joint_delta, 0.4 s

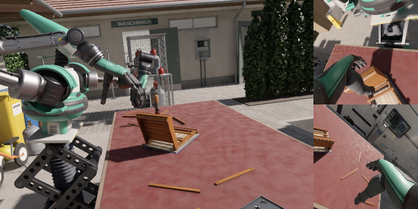R joints 65 137 -37 134 120 -56 11, 326 -393 352, 0 0 -100, 100 0 0, 96, tips 15 -12 123, 21 106 124, 4 106 125, -13 107 122, -28 104 102. L joints 87 20 -63 96 102 -102 -55, 405 -13 256, 16 18 -97, 67 70 24, 72, tips 15 -3 125, 21 -90 126, 4 -90 125, -12 -91 122, -28 -91 109. Torso joints 229. Base. Camera 357 -1089 481, 12 97 -22, 99 -14 -9

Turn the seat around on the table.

R500501504502500499503500 L499504501504501500500501t500500500m500500500r500500500l500498500 B501458500
